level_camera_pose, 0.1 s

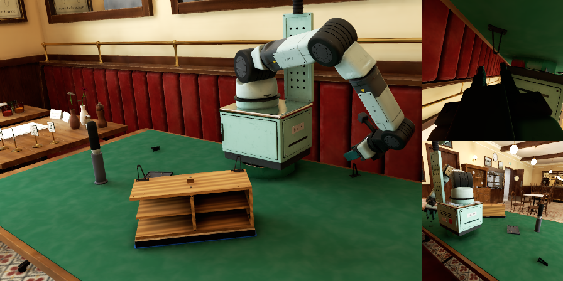R 434 491 1328, -31 52 80, -77 35 -53, 32. Camera 573, -2 30 95, 100 8 0
R609623582469552580423535447032

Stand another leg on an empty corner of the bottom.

R609622582471568568439541433032
